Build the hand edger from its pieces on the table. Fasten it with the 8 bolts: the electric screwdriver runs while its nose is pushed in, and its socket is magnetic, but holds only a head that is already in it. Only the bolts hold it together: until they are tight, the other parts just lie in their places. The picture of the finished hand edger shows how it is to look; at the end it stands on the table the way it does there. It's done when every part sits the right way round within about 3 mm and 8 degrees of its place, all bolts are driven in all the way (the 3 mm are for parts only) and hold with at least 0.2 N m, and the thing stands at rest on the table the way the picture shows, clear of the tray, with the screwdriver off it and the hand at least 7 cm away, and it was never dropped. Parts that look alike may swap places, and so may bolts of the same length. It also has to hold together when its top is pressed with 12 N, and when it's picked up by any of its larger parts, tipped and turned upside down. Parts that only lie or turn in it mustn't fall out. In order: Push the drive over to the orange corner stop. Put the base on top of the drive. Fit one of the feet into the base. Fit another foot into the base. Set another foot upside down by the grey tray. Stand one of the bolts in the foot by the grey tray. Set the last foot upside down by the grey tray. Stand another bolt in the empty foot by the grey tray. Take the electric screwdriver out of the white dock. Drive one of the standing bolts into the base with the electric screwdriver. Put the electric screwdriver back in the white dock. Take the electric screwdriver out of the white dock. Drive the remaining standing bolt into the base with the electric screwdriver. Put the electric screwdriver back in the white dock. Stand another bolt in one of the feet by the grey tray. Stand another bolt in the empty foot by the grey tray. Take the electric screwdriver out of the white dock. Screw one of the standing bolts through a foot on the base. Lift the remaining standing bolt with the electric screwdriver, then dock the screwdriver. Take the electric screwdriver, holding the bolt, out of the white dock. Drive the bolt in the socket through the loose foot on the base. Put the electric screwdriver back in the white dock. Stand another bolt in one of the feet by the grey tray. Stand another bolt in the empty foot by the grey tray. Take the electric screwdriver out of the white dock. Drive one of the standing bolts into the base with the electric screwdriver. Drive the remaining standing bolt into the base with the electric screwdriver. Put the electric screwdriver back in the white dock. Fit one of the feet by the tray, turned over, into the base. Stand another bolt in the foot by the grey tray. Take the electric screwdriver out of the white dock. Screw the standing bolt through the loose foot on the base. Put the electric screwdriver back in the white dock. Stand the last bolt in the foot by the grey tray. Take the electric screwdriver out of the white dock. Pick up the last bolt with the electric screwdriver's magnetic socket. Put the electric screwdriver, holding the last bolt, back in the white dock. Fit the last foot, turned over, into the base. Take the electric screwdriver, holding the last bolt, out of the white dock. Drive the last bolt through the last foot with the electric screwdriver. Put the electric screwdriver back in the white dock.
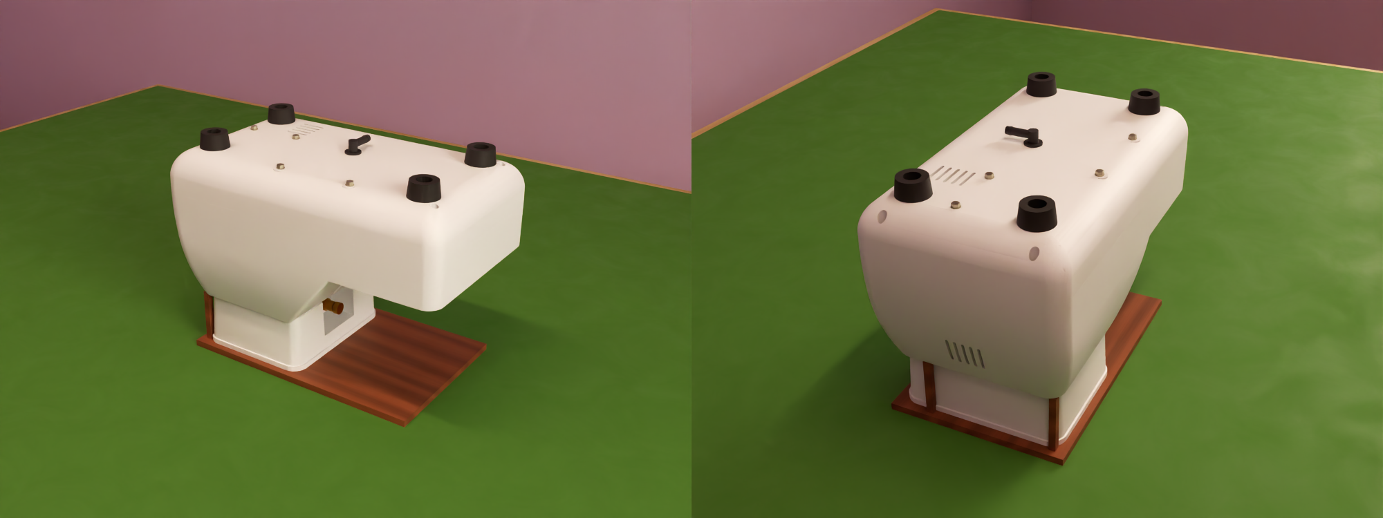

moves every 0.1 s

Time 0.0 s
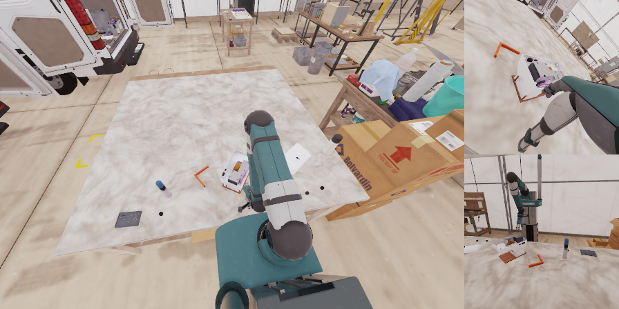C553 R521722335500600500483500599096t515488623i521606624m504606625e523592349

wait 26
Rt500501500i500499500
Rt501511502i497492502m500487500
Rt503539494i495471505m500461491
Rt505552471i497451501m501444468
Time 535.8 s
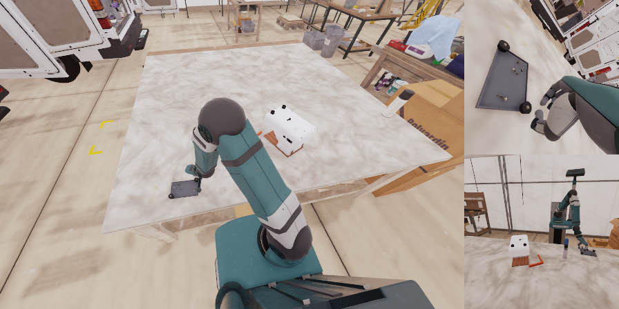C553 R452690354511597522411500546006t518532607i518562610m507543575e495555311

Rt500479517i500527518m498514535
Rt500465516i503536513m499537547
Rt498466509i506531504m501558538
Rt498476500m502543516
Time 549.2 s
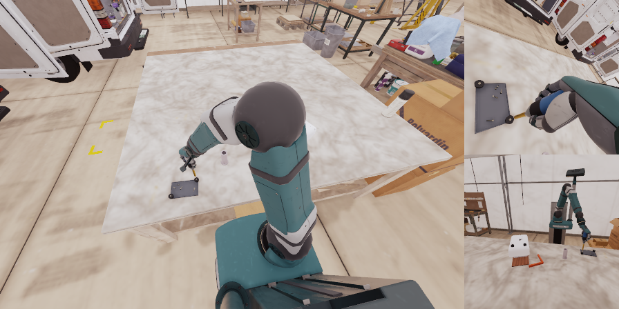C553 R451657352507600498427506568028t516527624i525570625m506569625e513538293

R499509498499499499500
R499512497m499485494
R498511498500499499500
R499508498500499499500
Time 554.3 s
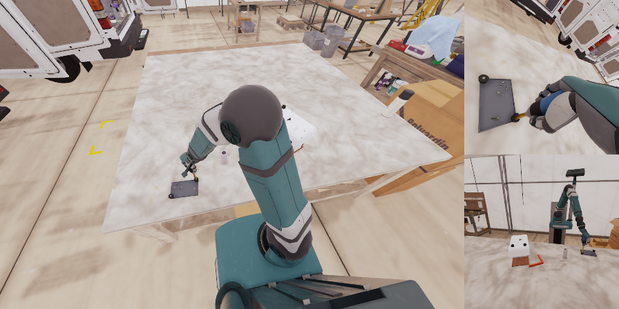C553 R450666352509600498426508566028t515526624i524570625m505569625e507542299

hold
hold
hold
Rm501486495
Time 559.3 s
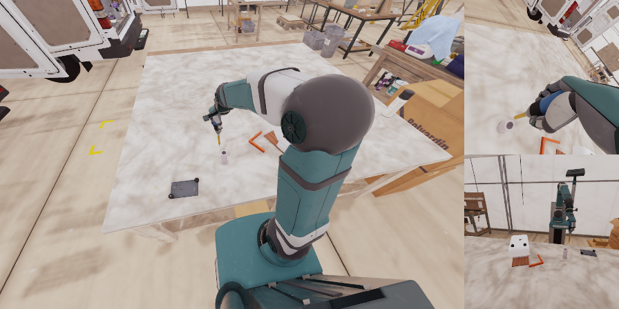C553 R485624384507600494457508590028t515526624i524570625m506569625e529533289

R534475531500509500500
R535476531500508499500
R537476531500508499500
R538475532501509500500
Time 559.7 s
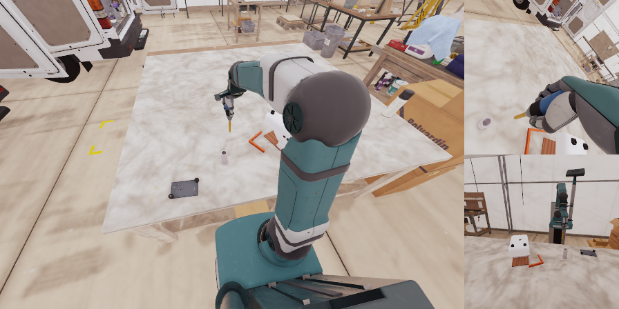C553 R500614397507600493469509595028t515526624i524570625m506569625e531534293

R538475531501508500500
R538478529500508500500
R539482529500508500500
R541487529501508500500t503528490
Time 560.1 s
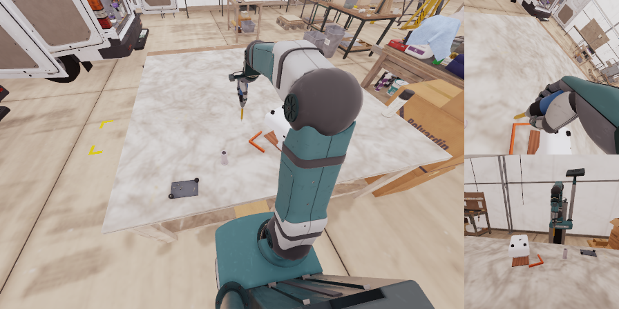C553 R513606409506600492480509597028t515526624i524570625m506569625e533537300

R543493530501508500500
R543499530501508500500
R542505529500507500500
R543507528500507500500
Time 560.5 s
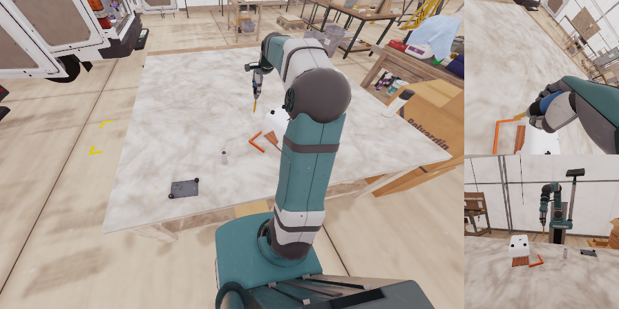C553 R533604423505600491493509599028t516526624i524570625m506569625e537542311

R544508527501507500500
R544509527501507500500
R542509527501507500500
R541508526501506500500
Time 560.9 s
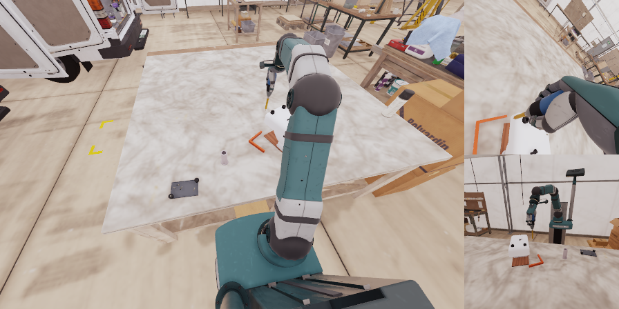C553 R549608433504600491503509600028t516527624i524570625m506569625e543550322

R538506523501505499500
R529505517501504500500i498487496
R519503512501503500500
R509500505
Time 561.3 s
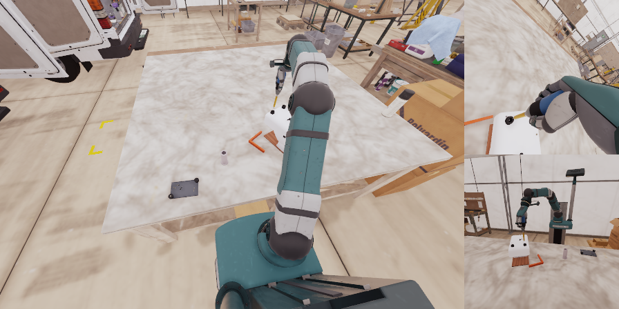C553 R563611443503600491510509599028t516526624i524569625m506569625e548559331

Ri498488497
hold
R500499500
hold
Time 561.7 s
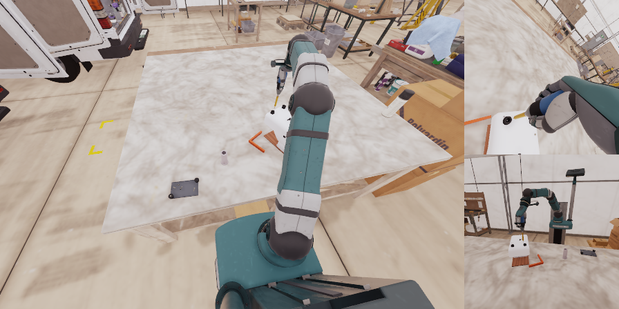C553 R564611443503600492511508599028t516527624i524570625m506569625e548559331

hold
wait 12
R500500499
R497504496
R495507494500499500500
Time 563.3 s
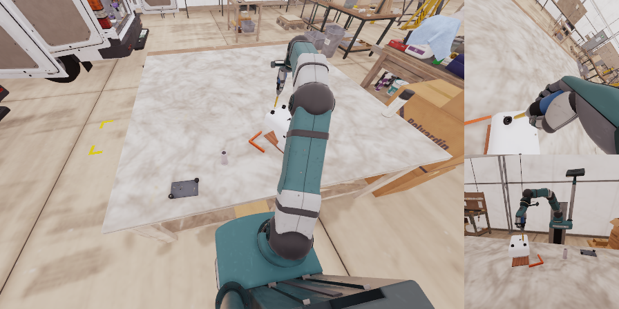C553 R564613443503600492511508599028t516527624i524570625m506569625e548558330

R495507495
R496506496
R498505498
R499503500
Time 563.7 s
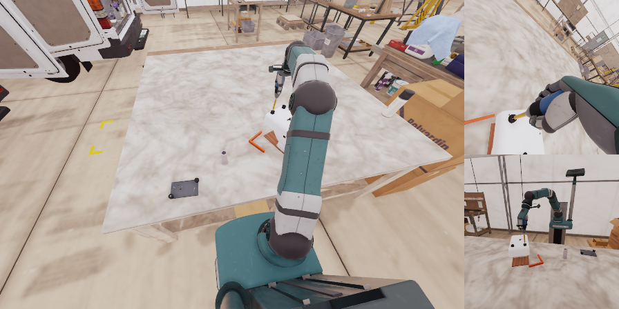C553 R562616441504600492510508599028t516527624i524570625m506569625e547557329

R499501500
hold
hold
R500499500
hold
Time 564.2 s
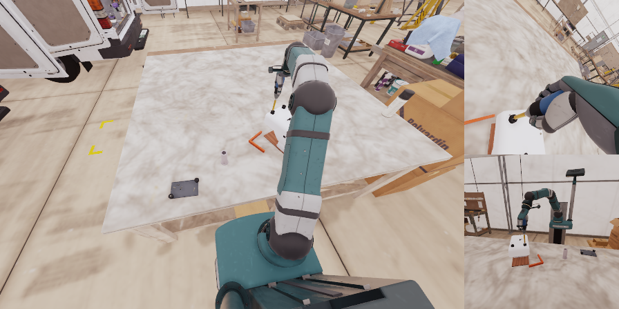C553 R562617441503600492510508599028t516527624i524570625m506569625e547557329

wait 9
Rt502528490
R501499499
R501499498
hold
hold
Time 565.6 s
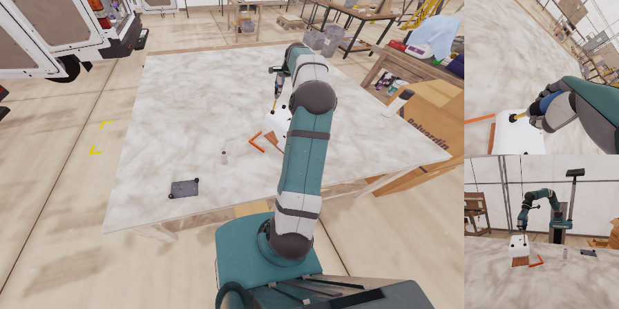C553 R562617441504600492510508599028t516527624i524570625m506569625e547557329

R500498500
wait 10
R500500500
R500504500e500507500
R500508500
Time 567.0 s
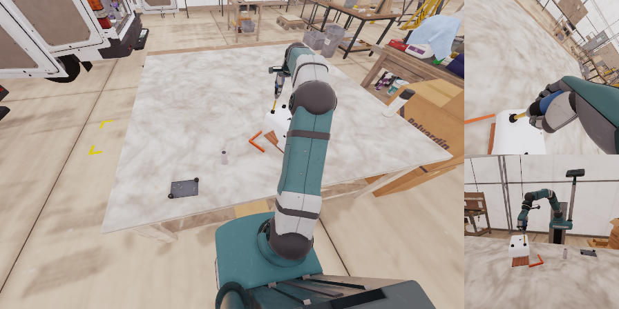C553 R562617441504600492510508599028t516527624i524570625m506569625e547556329

R500507499m500486495e500509500
hold
hold
hold
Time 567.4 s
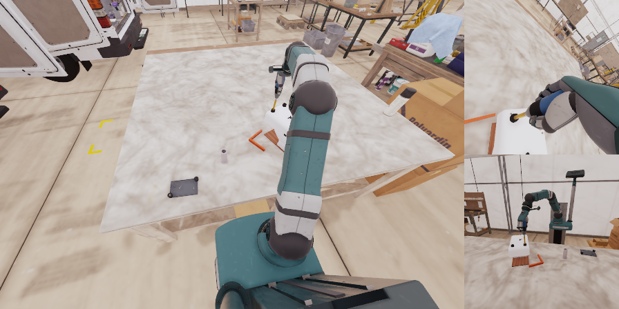C553 R562616441504600492510508599028t516526624i524570625m507569625e547557329

hold
R500500500
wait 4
R499500500
R499500499
hold
R500500498
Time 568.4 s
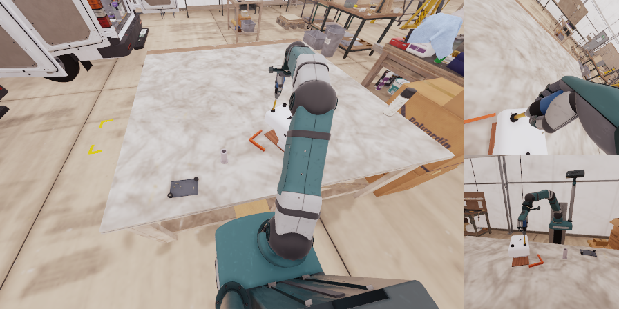C553 R562616441504600492510508599028t516527624i524570625m507569625e547556329

R501500499
R502500500
hold
R501500501
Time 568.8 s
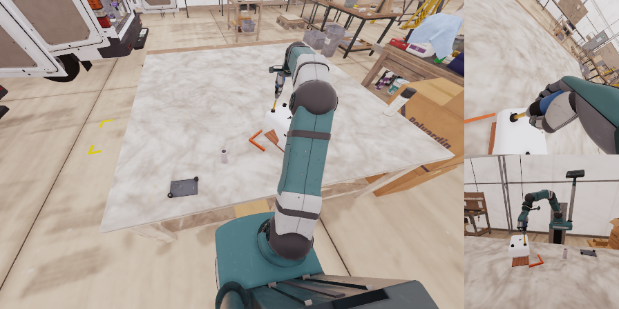C553 R563616441504600492510508599028t516526624i524570625m507569625e547556329

R501500502
R500500502
R499500501
R498500500
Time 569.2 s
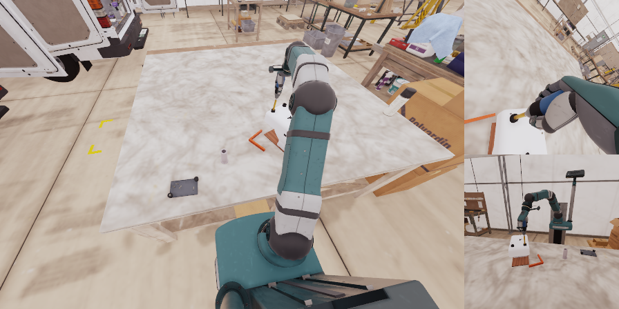C553 R562616441504600491510508599028t515526624i524570625m507569625e547557329

R498500499
R498500498
R499499498
R500499498
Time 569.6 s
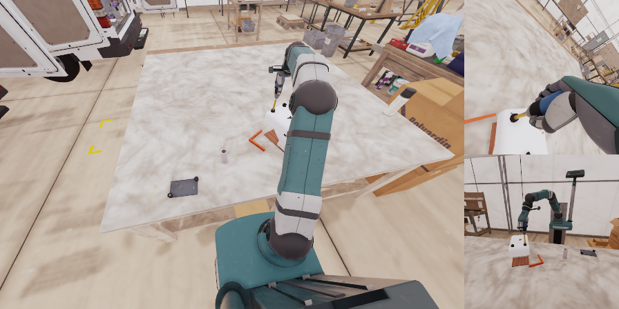C553 R562616441504600492510508599028t515527624i524570625m507569625e547556329

R502499499
hold
R503500501t503528490
R502499502
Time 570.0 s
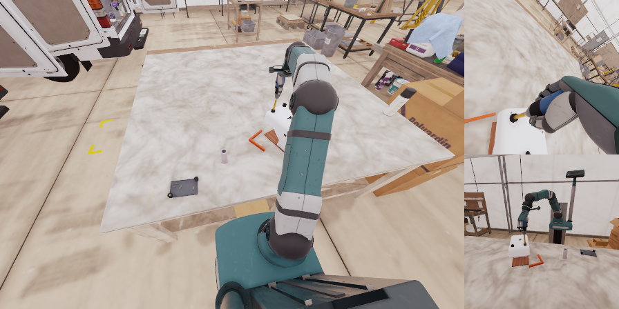C553 R563616440504600492510508599028t516526624i524570625m507569625e547556328

R501499503
R499500502
R498500500
R498500499
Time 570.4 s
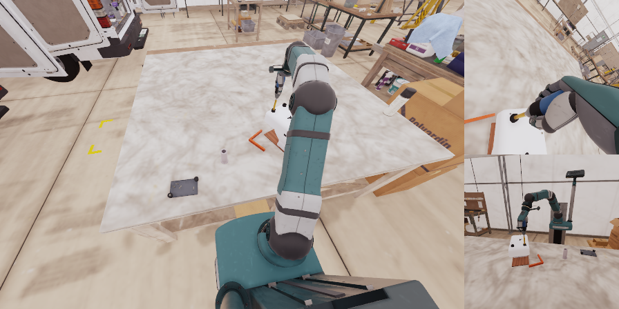C553 R563616441504600492510508599028t516526624i524570625m507569625e547557329

R498500499
hold
R500500499
hold
hold
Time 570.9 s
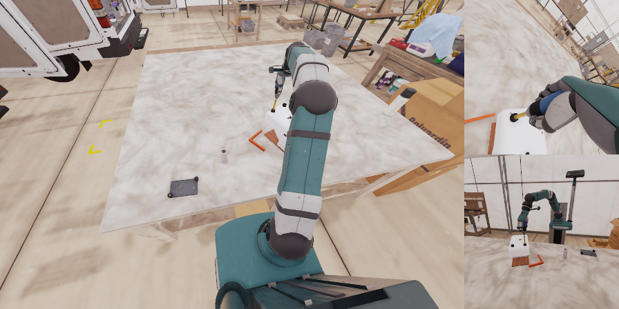C553 R563616441504600492510508599028t516526624i524570625m507569625e547556329

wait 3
R500501500
R500502500
R500504500
hold
R500504500
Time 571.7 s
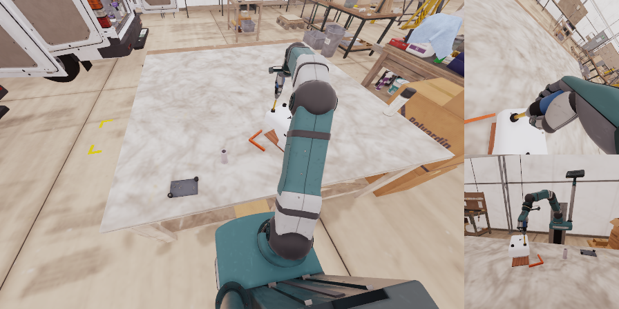C553 R563616441504600492510508599028t516526624i524570625m507569625e547556329

R500504500
R500505500
hold
R500505500
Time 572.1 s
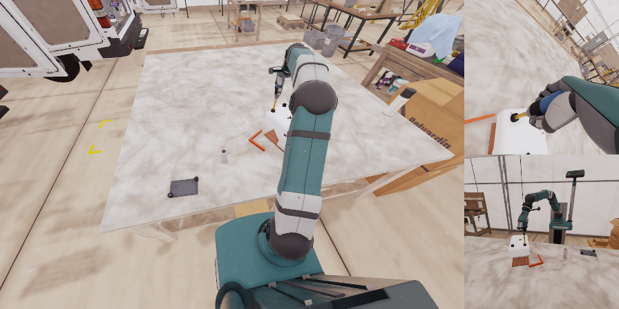C553 R563617441504600492510507599028t516526624i524570625m507569625e547556329

hold
R500505500
R500505500
R500506500
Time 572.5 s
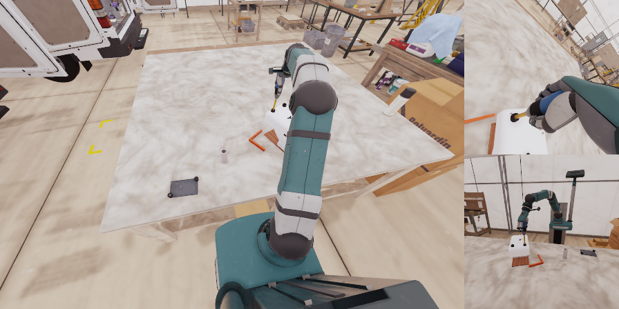C553 R563617441504600492510507599028t516527624i524570625m507569625e547556329

hold
hold
hold
hold
